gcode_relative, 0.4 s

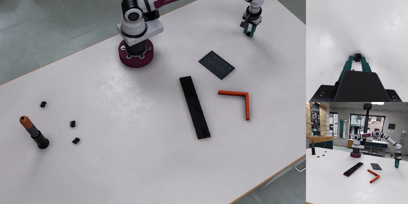R 180 552 15, -4 17 -99, 97 24 0, 27. Camera 888 -409 1184, -44 25 -86, 50 86 -1

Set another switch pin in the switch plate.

G91 G1 X0.1 Y-0.7 Z2.7 A0.0 B0.0 C0.0 S21.4
